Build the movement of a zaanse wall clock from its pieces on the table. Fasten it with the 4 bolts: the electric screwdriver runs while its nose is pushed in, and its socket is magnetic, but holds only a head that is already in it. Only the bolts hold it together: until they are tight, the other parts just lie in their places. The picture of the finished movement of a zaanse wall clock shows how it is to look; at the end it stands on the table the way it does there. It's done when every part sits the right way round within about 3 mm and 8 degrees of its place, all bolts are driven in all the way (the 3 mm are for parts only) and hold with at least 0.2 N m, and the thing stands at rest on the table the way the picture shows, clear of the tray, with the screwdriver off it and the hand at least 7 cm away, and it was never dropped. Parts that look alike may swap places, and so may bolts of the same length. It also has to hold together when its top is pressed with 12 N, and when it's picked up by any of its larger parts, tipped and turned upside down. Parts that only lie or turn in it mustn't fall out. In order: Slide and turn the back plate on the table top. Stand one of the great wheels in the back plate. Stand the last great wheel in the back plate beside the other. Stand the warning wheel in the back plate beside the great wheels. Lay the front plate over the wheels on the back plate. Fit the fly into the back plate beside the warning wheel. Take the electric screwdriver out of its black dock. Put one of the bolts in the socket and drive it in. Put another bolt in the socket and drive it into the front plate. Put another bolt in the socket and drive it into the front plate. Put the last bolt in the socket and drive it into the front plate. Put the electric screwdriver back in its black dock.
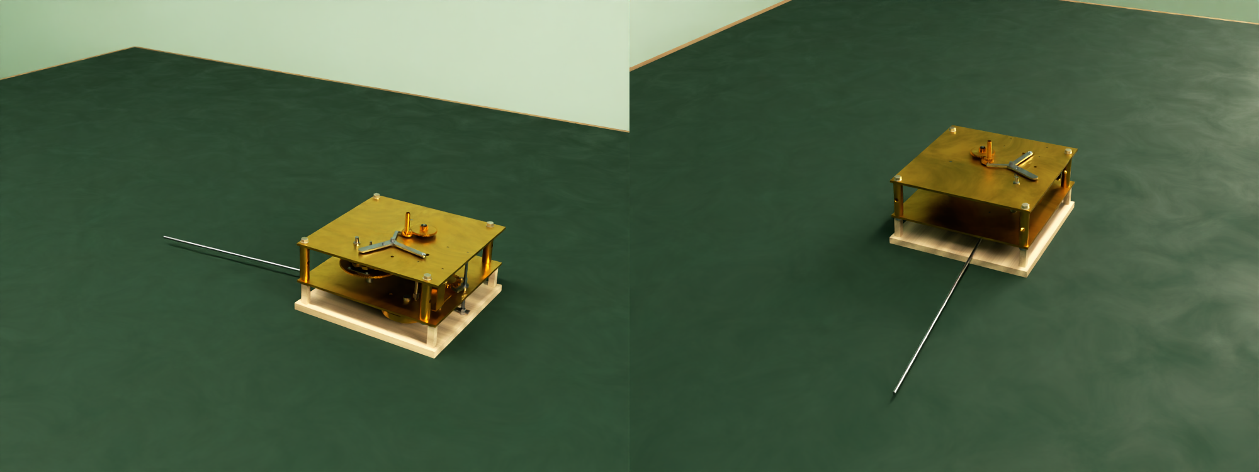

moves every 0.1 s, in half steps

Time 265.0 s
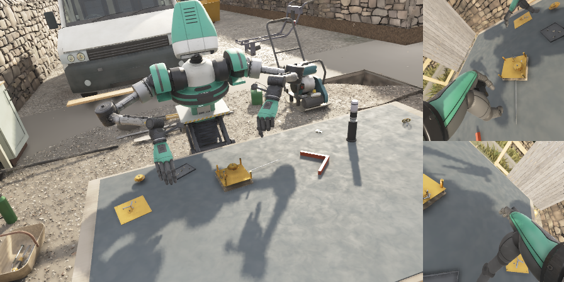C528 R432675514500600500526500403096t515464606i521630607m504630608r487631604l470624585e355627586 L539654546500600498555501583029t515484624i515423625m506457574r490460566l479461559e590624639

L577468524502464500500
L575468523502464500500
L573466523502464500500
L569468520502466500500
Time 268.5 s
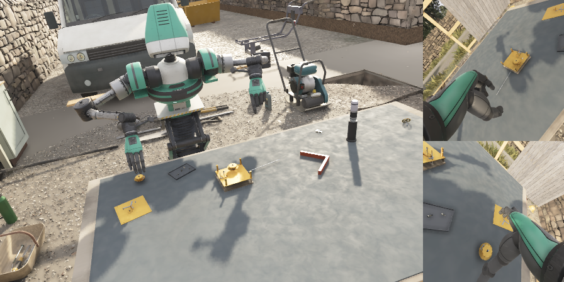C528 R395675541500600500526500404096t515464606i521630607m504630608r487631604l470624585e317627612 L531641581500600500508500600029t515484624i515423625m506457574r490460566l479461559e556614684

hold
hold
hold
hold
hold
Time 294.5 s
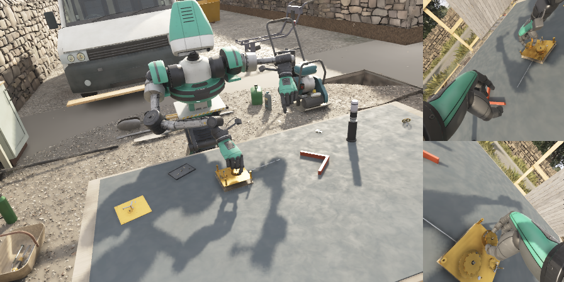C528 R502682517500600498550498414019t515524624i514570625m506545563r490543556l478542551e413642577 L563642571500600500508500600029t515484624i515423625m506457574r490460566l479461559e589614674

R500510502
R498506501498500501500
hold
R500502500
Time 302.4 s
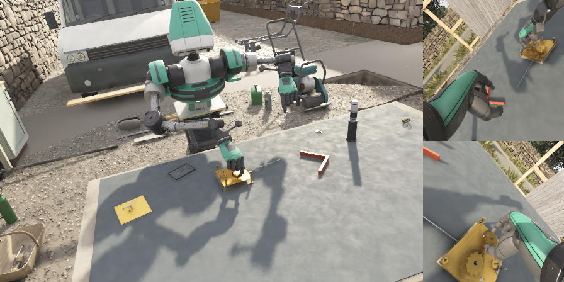C528 R502684517500600496551497414019t516524624i516570625m506545563r490543556l478542551e413643578 L563642571500600500508500600029t515484624i515423625m506457574r490460566l479461559e589614674

R500504500
hold
hold
hold
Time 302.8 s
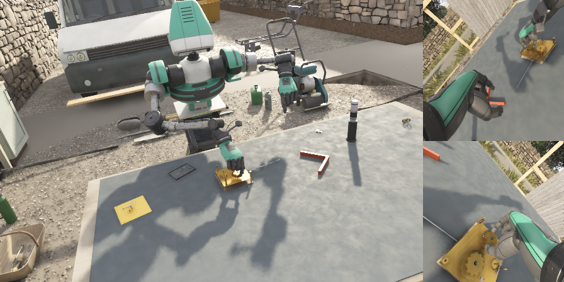C528 R502684517500600496551497414019t516524624i516570625m506545563r490543556l478542551e413643578 L563641571500600500508500600029t515484624i515423625m506457574r490460566l479461559e589614674

hold
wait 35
R500502500
R500498500
hold
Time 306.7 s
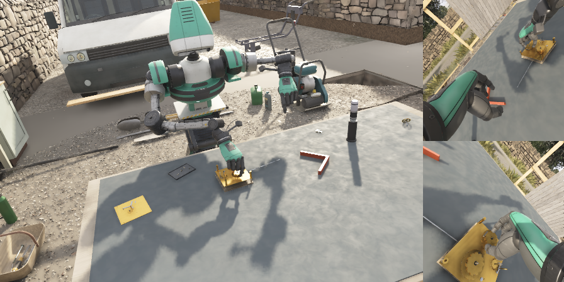C528 R502684517499600496551497414019t516524624i516570625m506545563r490543556l478542551e413643578 L563642571500600500508500600029t515484624i515423625m506457574r490460566l479461559e589614674

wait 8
R500500500
hold
R500502502
hold
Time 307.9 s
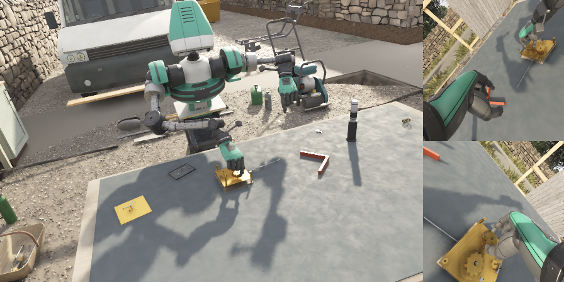C528 R502684517499600496551497414019t516524624i516570625m506545563r490543556l478542551e413643578 L563641571500600500508500600029t515484624i515423625m506457574r490460566l479461559e589614674

R498502501i502485497
hold
hold
hold
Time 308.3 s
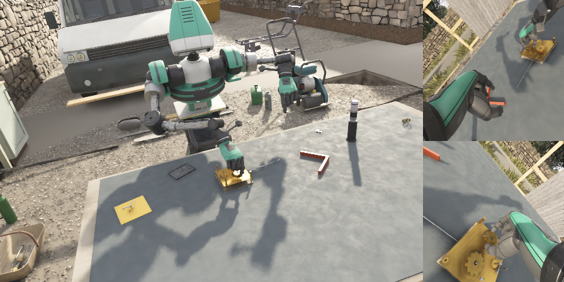C528 R502684518500600496551497414018t516524624i516570625m506545563r490543556l478542551e413643578 L563641571500600500508500600029t515484624i515423625m506457574r490460566l479461559e589614674

R500502498
hold
R502504500
R500504502
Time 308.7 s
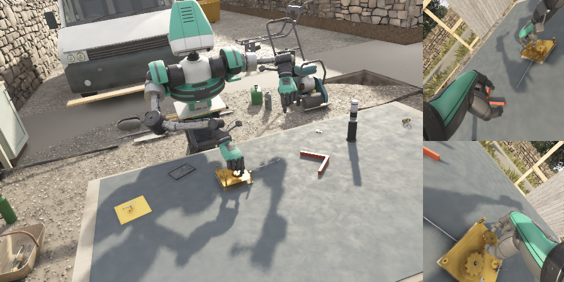C528 R502684517499600496551497414018t515524624i516570625m506545563r490543556l478542551e413643578 L563641571500600500508500600029t515484624i515423625m506457574r490460566l479461559e588614674

hold
hold
hold
R498504500
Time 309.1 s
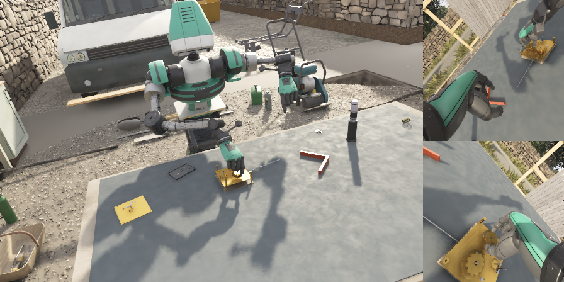C528 R502684518500600496551497414018t515524624i516570625m506545563r490543556l478542551e413643578 L563641571500600500508500600029t515484624i515423625m506457574r490460566l479461559e589614674

hold
hold
hold
Rt502516496
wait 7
Rt503516496
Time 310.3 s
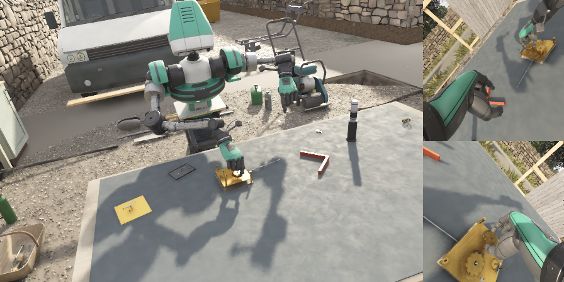C528 R502684517500600496551497414018t515524624i516570625m506545563r490543556l478542551e413643578 L563641571500600500508500600029t515484624i515423625m506457574r490460566l479461559e589614674

hold
hold
hold
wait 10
Ri501484496
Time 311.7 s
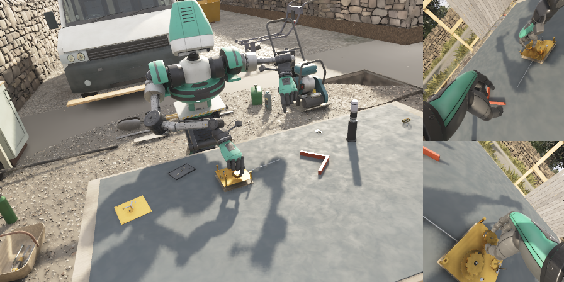C528 R502684517500600496551497414018t516524624i516570625m506545563r490543556l478542551e413643578 L563641571500600500508500600029t515484624i515423625m506457574r490460566l479461559e589614674

hold
hold
hold
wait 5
R498504500502500499500t501516496
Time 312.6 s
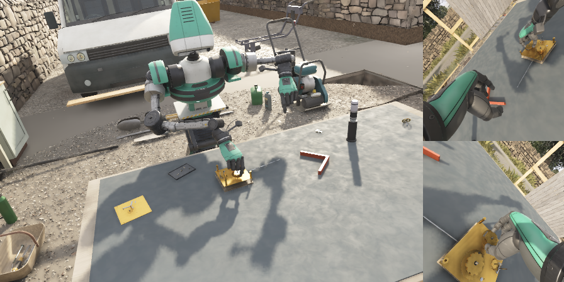C528 R502684517500600496551497414019t516524624i515570625m506545563r490543556l478542551e413643578 L563641571500600500508500600029t515484624i515423625m506457574r490460566l479461559e589614674

R496502499504500493500
R494500499504500491500
R494500499504500491500
hold
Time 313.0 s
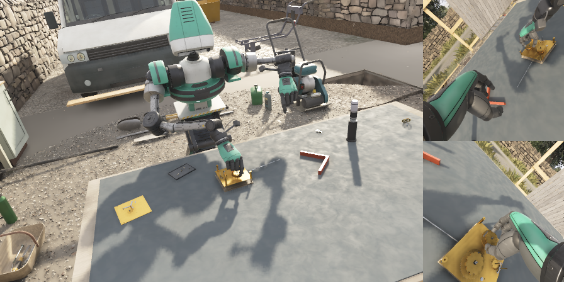C528 R501684517505600499551497414019t516524624i515570625m506545563r490543556l478542551e411644578 L563642571500600500508500600029t515484624i515423625m506457574r490460566l479461559e589614674

R498500500501500496500
hold
hold
R500502502
